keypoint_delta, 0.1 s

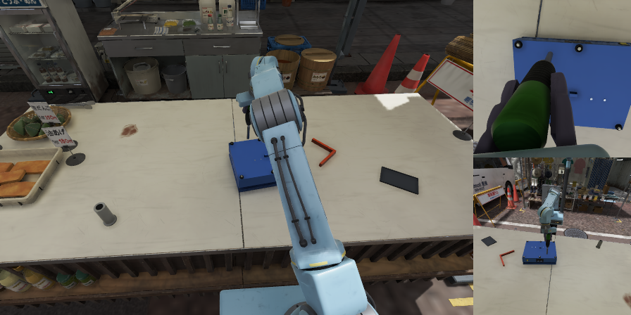R 64 517 779, -14 94 30, 89 0 45, 30. Base. Camera 792, 0 72 70, 100 0 0

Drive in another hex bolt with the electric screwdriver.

R543497505523500510467500486
